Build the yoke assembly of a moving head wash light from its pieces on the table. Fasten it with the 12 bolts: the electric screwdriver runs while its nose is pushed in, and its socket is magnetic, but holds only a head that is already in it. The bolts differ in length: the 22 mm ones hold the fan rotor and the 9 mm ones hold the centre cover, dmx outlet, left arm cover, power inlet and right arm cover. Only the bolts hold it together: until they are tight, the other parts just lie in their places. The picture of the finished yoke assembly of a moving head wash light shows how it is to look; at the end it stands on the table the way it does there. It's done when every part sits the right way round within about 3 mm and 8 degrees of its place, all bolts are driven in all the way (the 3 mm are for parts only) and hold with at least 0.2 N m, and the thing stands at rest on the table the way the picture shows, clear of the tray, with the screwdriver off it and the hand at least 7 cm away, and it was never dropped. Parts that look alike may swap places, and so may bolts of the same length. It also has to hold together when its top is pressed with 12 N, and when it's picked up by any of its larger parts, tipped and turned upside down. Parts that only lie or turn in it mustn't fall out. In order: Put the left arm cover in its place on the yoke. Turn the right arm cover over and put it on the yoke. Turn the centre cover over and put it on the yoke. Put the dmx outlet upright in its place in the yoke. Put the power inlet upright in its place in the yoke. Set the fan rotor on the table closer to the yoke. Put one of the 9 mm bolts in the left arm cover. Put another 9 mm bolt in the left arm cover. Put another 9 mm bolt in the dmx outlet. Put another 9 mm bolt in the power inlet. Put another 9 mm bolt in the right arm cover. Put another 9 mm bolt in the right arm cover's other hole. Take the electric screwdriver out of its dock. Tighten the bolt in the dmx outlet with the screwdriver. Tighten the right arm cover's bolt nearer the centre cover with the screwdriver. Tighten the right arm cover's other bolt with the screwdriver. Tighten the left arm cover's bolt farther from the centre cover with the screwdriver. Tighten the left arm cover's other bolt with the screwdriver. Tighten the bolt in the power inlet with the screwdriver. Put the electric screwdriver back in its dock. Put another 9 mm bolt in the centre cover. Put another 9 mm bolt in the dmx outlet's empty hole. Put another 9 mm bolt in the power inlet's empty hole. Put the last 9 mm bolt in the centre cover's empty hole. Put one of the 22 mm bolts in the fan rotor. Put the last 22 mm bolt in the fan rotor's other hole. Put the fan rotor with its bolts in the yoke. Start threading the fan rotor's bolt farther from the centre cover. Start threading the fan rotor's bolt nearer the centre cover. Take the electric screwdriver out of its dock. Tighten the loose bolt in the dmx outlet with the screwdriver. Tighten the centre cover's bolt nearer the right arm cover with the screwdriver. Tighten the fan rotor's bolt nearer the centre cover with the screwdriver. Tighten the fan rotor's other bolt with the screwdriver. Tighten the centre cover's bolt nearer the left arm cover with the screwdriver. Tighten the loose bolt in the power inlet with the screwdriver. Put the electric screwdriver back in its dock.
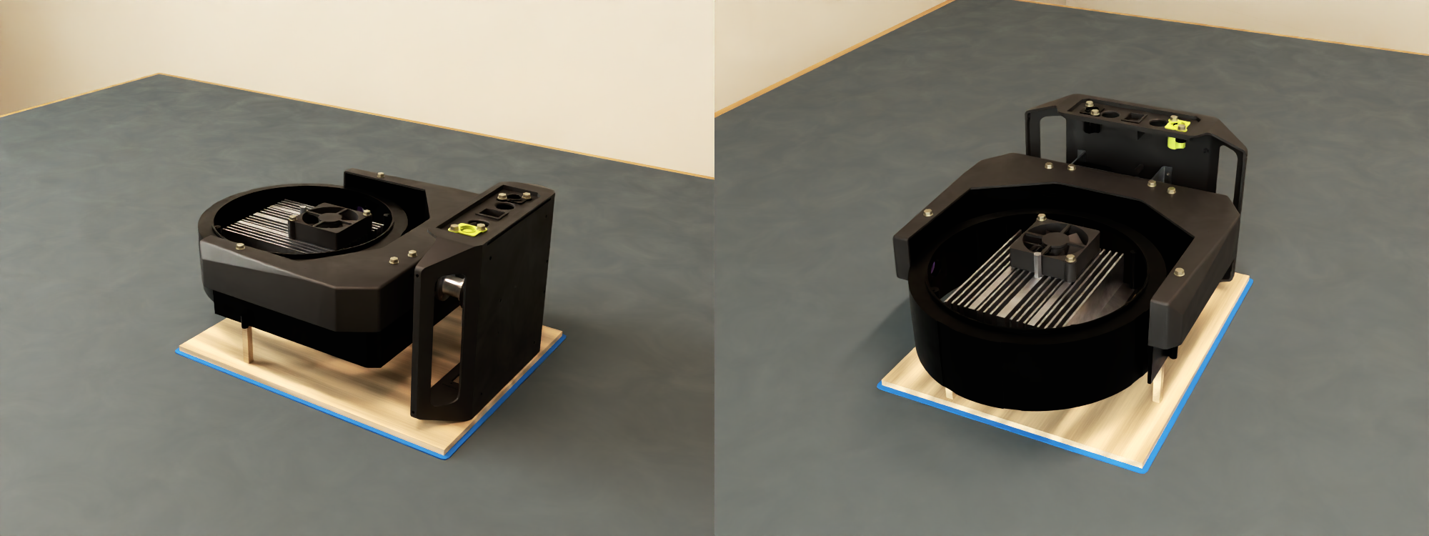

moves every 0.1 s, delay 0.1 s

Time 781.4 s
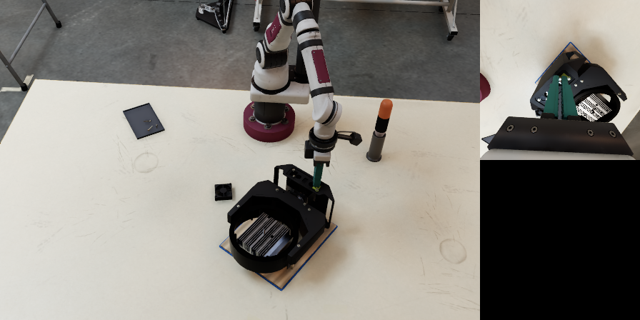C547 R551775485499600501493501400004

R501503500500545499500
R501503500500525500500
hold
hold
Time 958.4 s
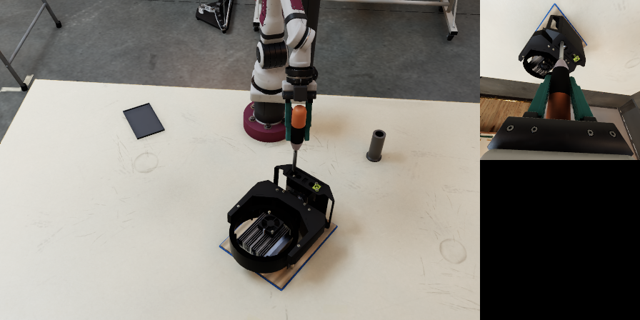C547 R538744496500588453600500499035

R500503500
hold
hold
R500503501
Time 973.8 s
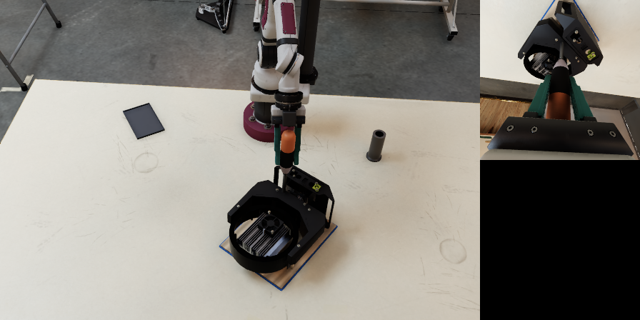C547 R531754485499588453600500499035

R500503500
hold
R500504500
hold
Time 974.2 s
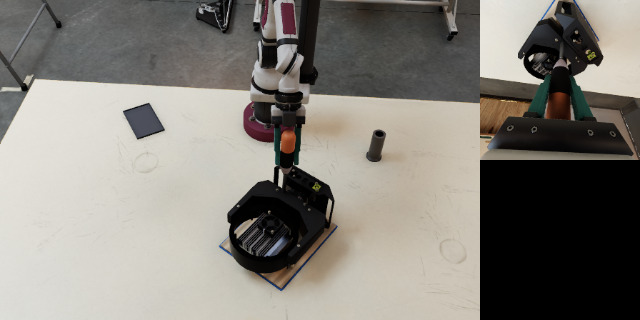C547 R531754485499588453600500499035

hold
R500502500
hold
R500503500
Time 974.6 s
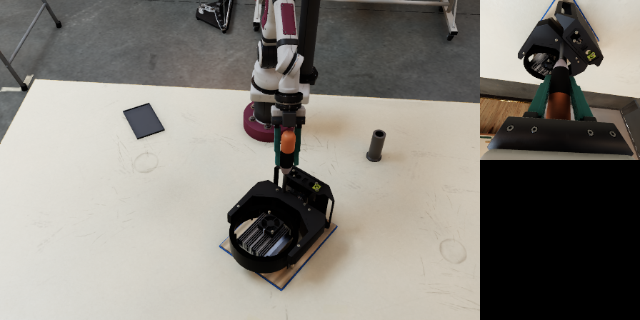C547 R531754485499588453600500499035

hold
hold
R500503500
hold
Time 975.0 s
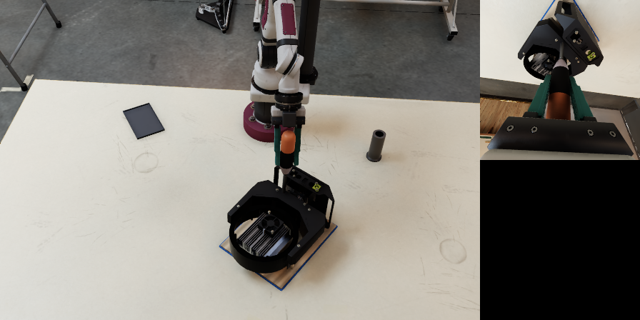C547 R531754485499588453600500499035

R500503500
R500503500
R500503500500502499500
hold
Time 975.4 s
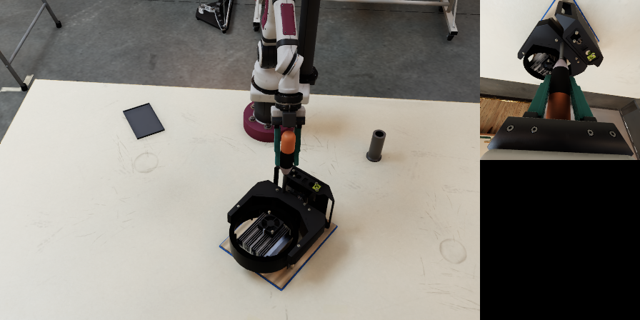C547 R531754485500588453600500500035

hold
hold
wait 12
R500499500
R500495500
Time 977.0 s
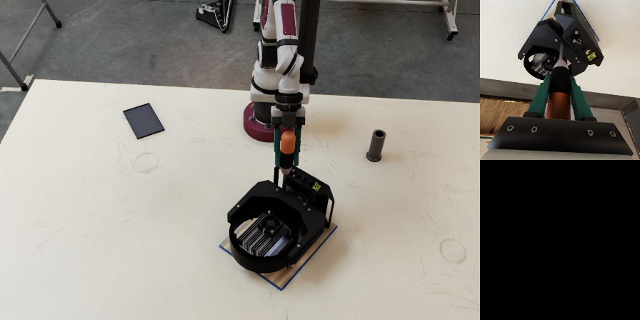C547 R531754485499588453600500498035

R500493500
R501491500
hold
R500497500
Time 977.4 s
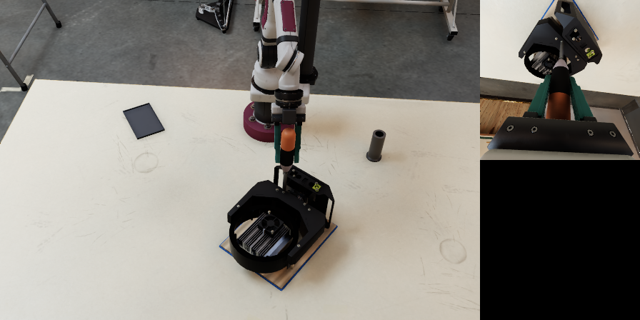C547 R531752485500589454600500498035

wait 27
R500498500
R499493498
R496488493
R488491480
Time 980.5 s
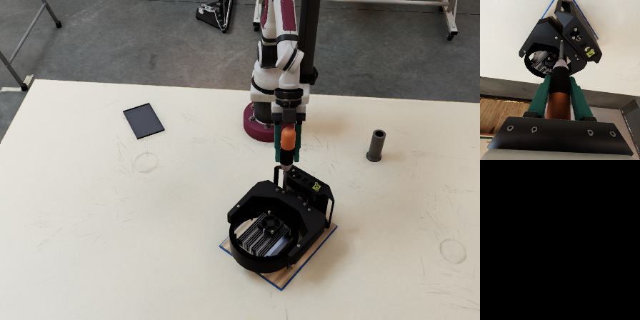C547 R531750485500589453600500498035

R480499468
R478501464
R480501468
R487504480
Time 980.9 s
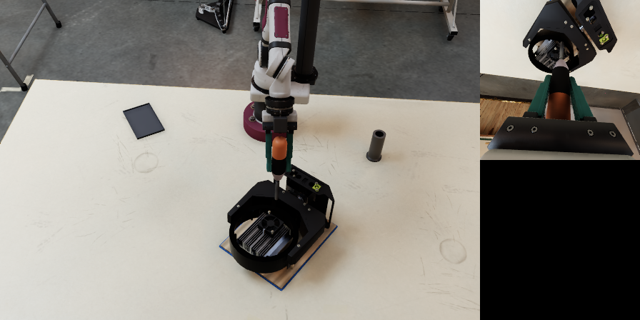C547 R524749473500589454600499499035

R494508491
R498506497
R500502500500500500500
hold
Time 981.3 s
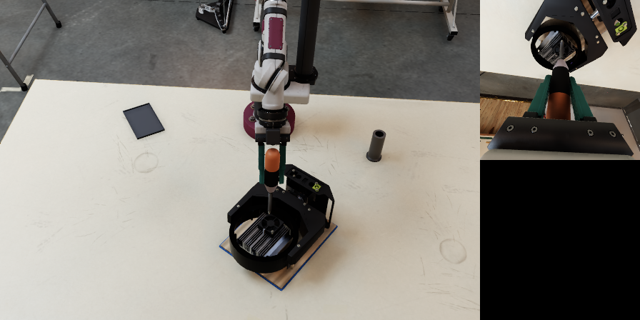C547 R521752467500589453600500498035

R500499500
hold
hold
hold
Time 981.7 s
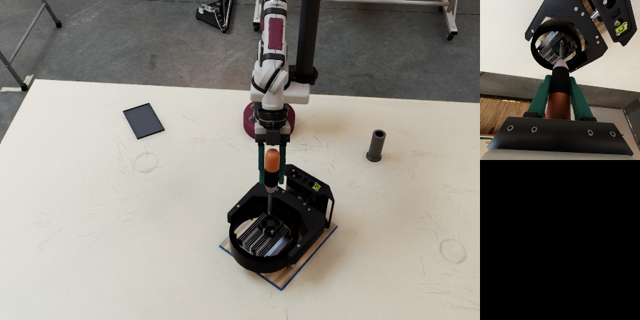C547 R521752468500589454600499498035

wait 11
R500501501
R500502501
R499502500
R499502500
R500502500
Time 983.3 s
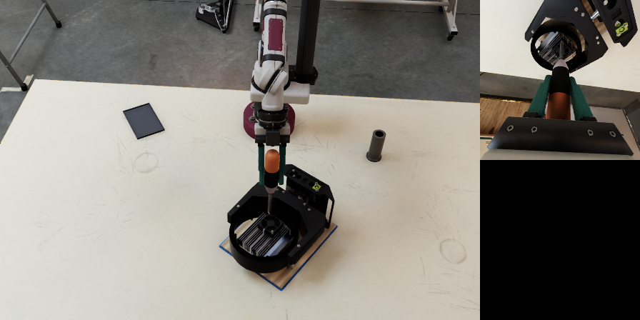C547 R521753468500589454600499498035

R500503500
R500503500
R500503501
hold
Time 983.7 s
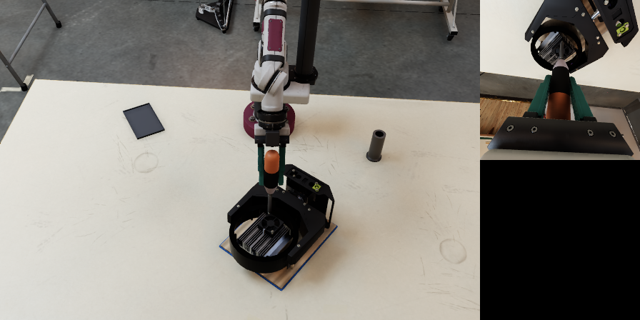C547 R520753468500589454600499498035

R500503500
R501503500
hold
hold
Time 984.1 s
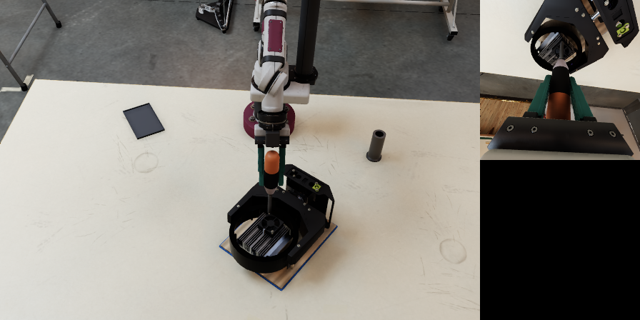C547 R520753468500589454600500498035

R500503500
hold
R500503500
R500503500
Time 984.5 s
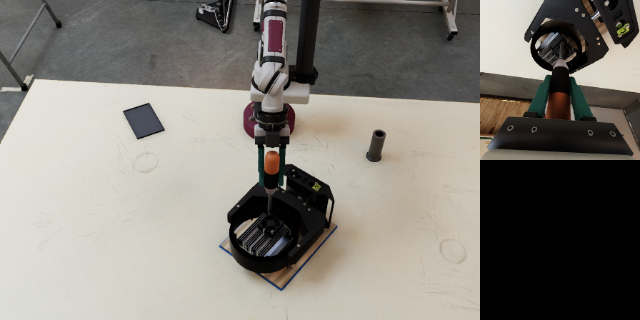C547 R520754468500589454600500499035

hold
R500504500
hold
hold
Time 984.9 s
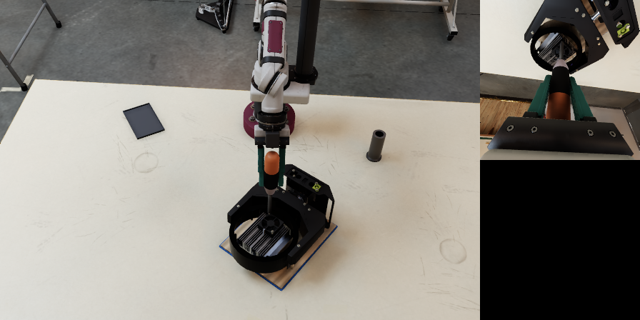C547 R520754468500589454600500498035

hold
hold
hold
R500504500
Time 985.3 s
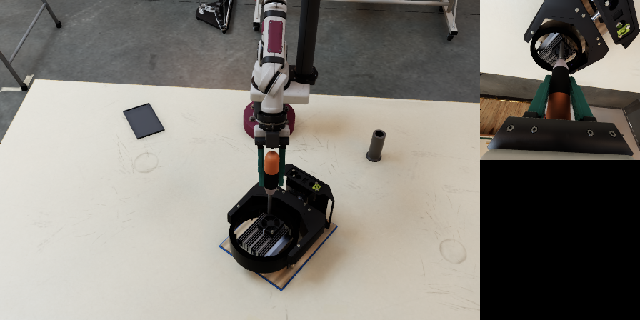C547 R520754468500589454600500498035

hold
hold
hold
hold
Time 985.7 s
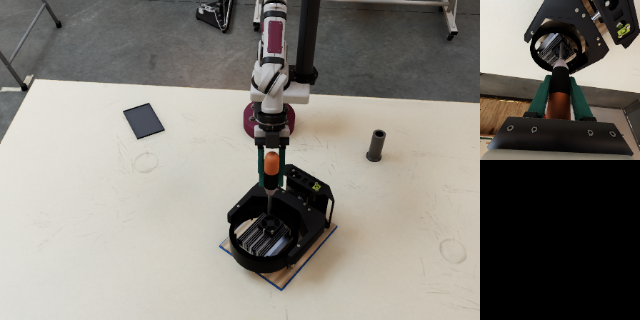C547 R520754468500589454600499498035

hold
hold
R500504500
hold
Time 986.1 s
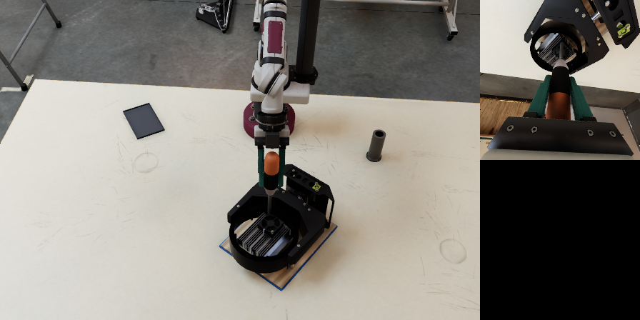C547 R520755468500589454600499498035

hold
hold
hold
hold
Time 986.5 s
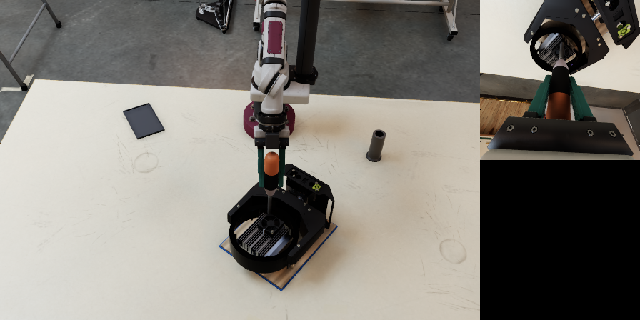C547 R520755468500589454600499498035

hold
R500504500
hold
hold
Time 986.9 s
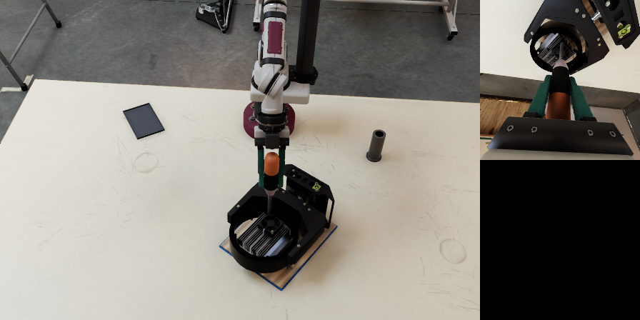C547 R520755468500589454600499498035

hold
hold
hold
hold
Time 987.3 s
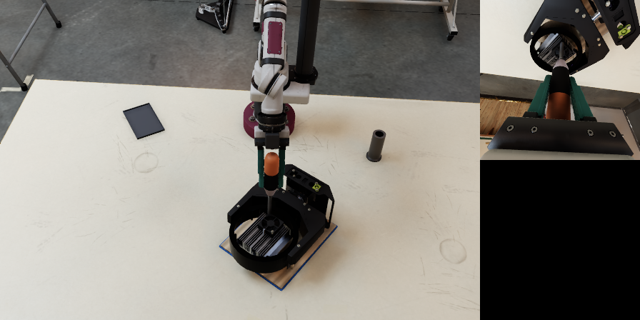C547 R520755468500589454600499498035

R500504500
hold
hold
hold
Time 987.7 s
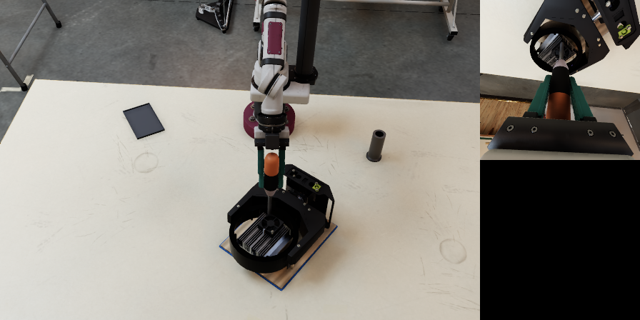C547 R520755468500589454600499498035

hold
hold
R500504500
hold
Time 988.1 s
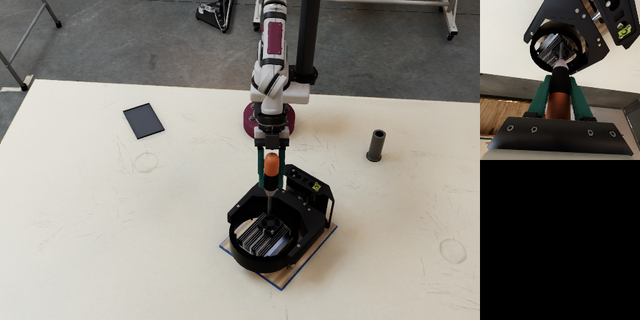C547 R520755468500589454600499498035

hold
hold
hold
hold
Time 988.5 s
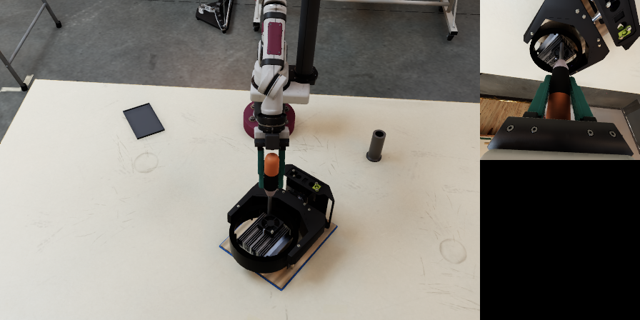C547 R520756468500589454600500499035

hold
hold
hold
hold
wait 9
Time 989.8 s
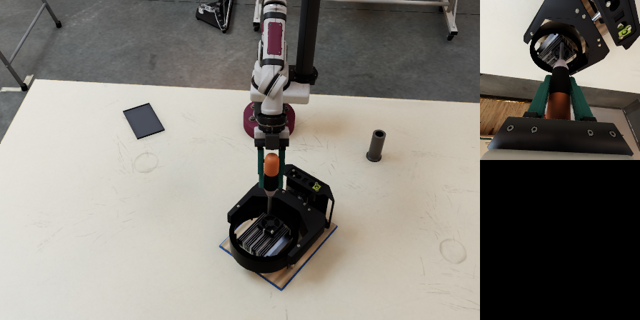C547 R520756468500589454600499499035

R500501500
R501497500
R501494500
R500493500
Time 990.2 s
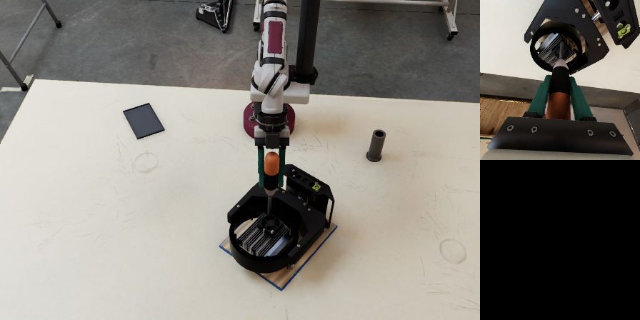C547 R520755468499589454600500498035

R500492500
hold
R500498500
hold
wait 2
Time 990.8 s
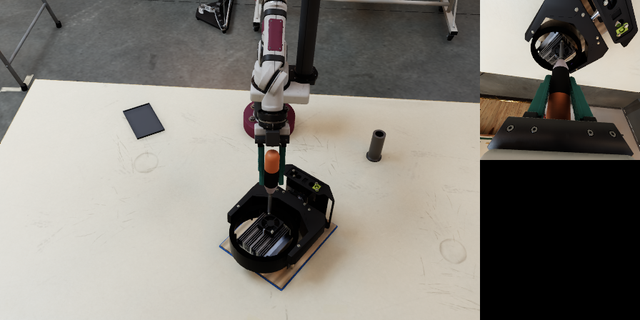C547 R520753468500589454600499498035

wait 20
R500498500
R500493499
R500488496
R501490484
R503496470
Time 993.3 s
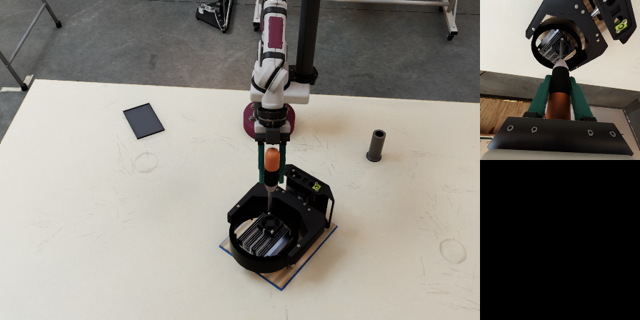C547 R520750467500589454600499498035

R503499465
R502498469
R501501480
R501506492
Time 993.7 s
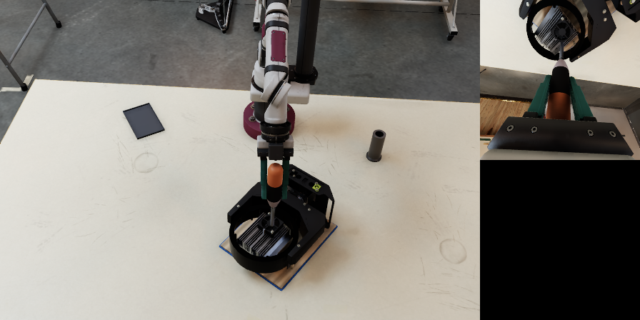C547 R522749453500589455600500498035

R501505498
R500502500
hold
hold
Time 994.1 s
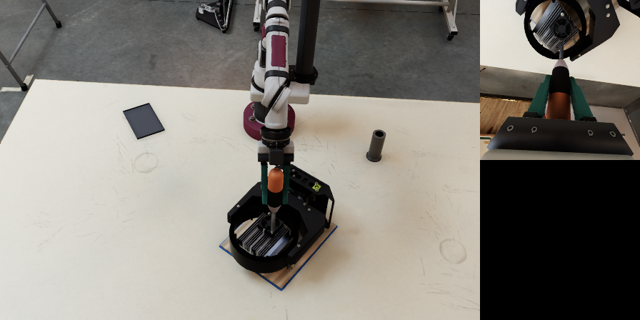C547 R522752452500589454600499498035

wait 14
R500500500
R500502500
R500503500
R500503501
R500503501
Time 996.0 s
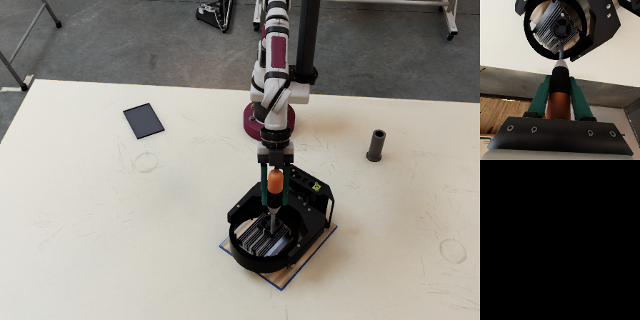C547 R522753452500589454600499498035

R500503500
R500502500
R500503500
R500503500
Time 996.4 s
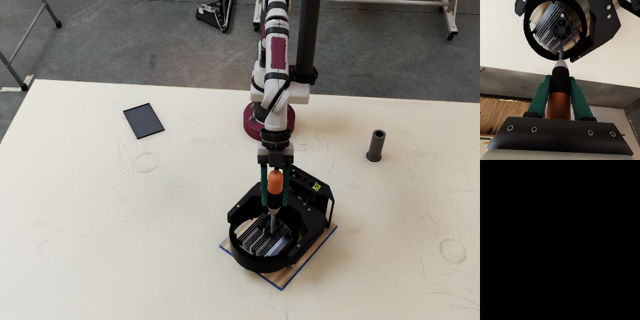C547 R522753452500589454600499498035

R500503500
R500504500
hold
hold
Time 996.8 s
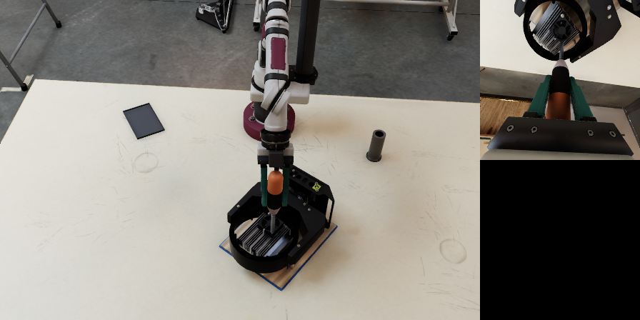C547 R522754452500589454600499498035

R500503500
R500504500
hold
hold
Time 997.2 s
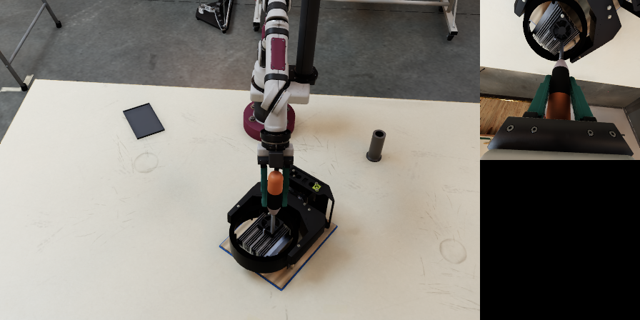C547 R522754452500589454600499499035

hold
R500504500
hold
hold
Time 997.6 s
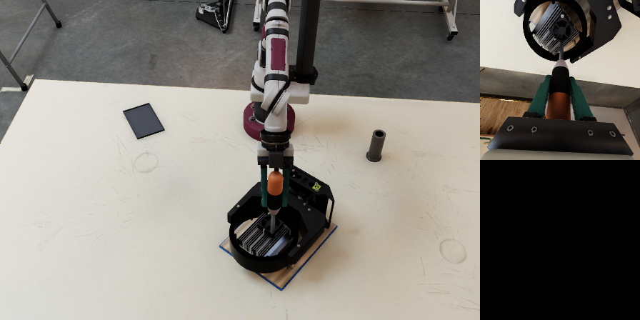C547 R522754452500589454600499499035

hold
hold
hold
R500504500
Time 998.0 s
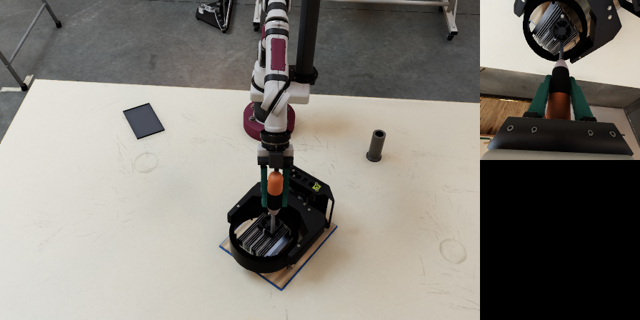C547 R522754452500589454600499499035

hold
hold
hold
hold
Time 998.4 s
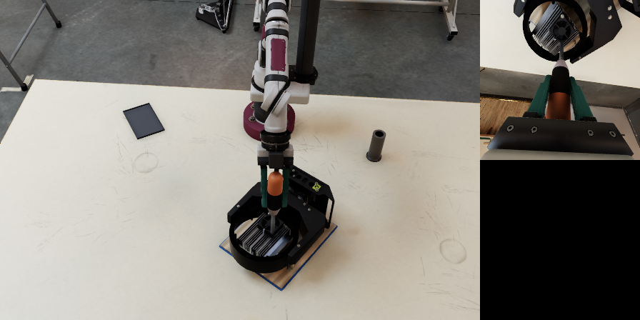C547 R522755452500589454600499498035

R500504500
hold
hold
hold
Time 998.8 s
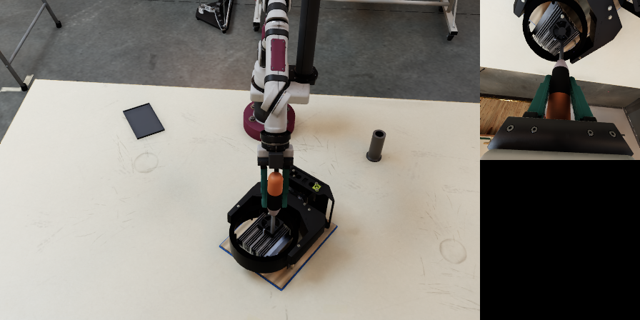C547 R522755452500589454600499498035

hold
R500504500
hold
hold
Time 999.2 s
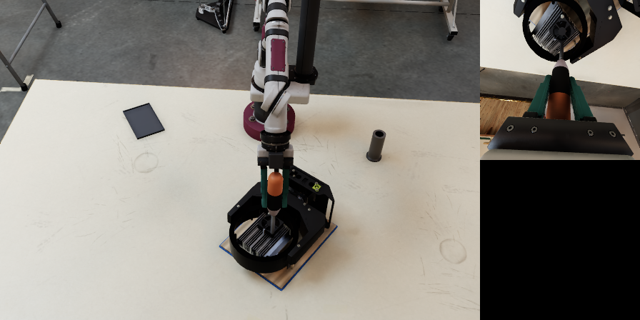C547 R522755452500589454600499498035

hold
hold
hold
R500504500
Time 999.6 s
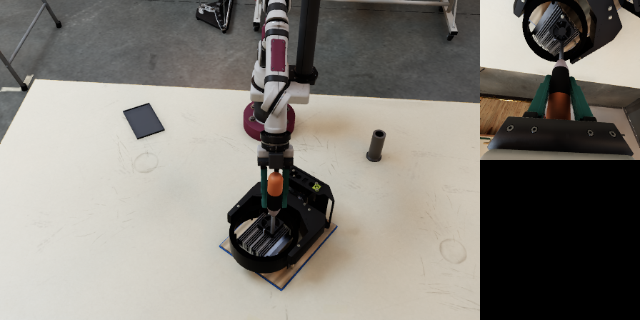C547 R522755452500589454600499498035

hold
hold
hold
hold
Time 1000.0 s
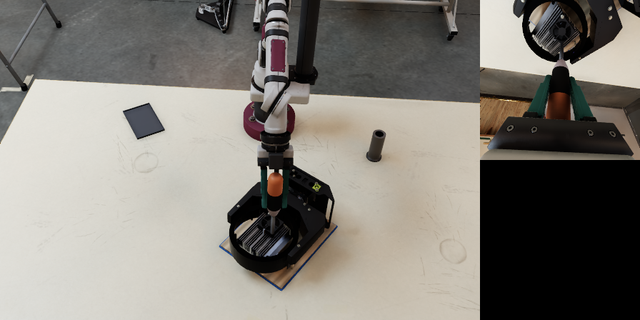C547 R522755452500589454600499498035

R500504500
hold
hold
hold
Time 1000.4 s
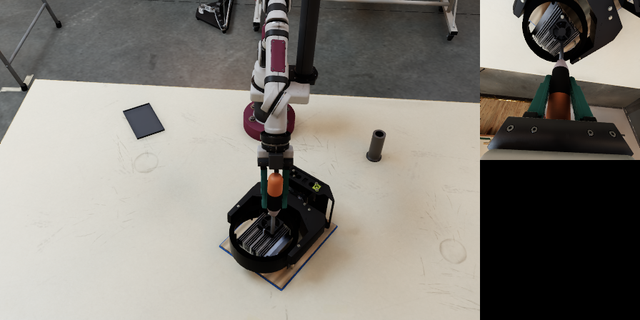C547 R522756452500589454600499498035

hold
R500504500
hold
R500504500
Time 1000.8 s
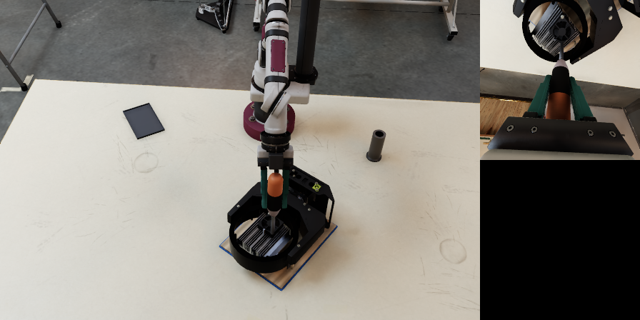C547 R522756452500589454600500499035

hold
hold
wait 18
R500500500
R500497500
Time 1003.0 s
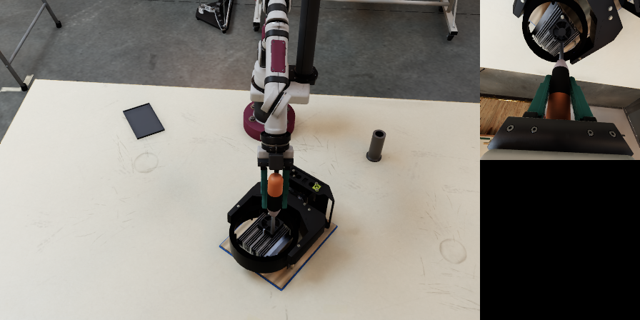C547 R522756452500589454600500499035

R500495500
R500494500
R500493500
hold
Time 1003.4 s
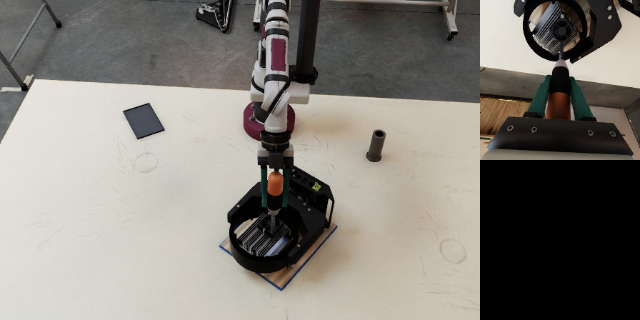C547 R522754452500589454600499498035

hold
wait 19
R500498500
R501493501
R504486503
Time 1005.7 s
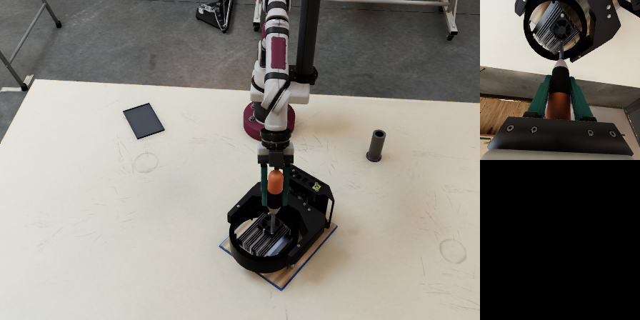C547 R522753452500589454600499498035

R514487513
R526493524
R534497532
R537497535
